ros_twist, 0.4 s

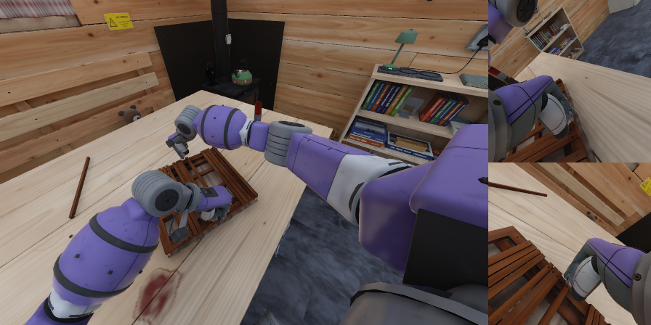R 702 -139 50, 0 0 -100, 97 24 0, 0, tips 21 44 81, 17 47 124, 6 44 75, -10 40 66. L 385 -128 52, 0 1 -100, 2 100 1, 0, tips 21 -44 80, 18 -48 125, 6 -44 74, -10 -40 66. Base. Head -37 45. Camera 167 -49 500, 56 -42 -71, -60 -80 0

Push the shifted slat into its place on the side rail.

right_twist: {linear: {x: 0.003, y: -0.001, z: 0.002}, angular: {x: 0.00, y: 0.00, z: 0.00}}
right_gripper: {position: 0.000}
right_thumb: {thumb_x: 0.000, thumb_y: 0.000, thumb_z: 0.000}
right_index: {index_x: 0.000, index_y: 0.000, index_z: 0.000}
right_middle: {middle_x: 0.000, middle_y: 0.000, middle_z: 0.000}
right_ring: {ring_x: 0.000, ring_y: 0.000, ring_z: 0.000}
left_twist: {linear: {x: -0.003, y: 0.000, z: 0.000}, angular: {x: 0.00, y: 0.00, z: 0.00}}
left_gripper: {position: 0.000}
left_thumb: {thumb_x: 0.000, thumb_y: 0.000, thumb_z: 0.000}
left_index: {index_x: 0.000, index_y: 0.000, index_z: 0.000}
left_middle: {middle_x: 0.000, middle_y: 0.000, middle_z: 0.000}
left_ring: {ring_x: 0.000, ring_y: 0.000, ring_z: 0.000}
cmd_vel: {linear: {x: 0.000, y: 0.000}, angular: {z: 0.000}}
head: {pan: 0.00, tilt: 0.00}
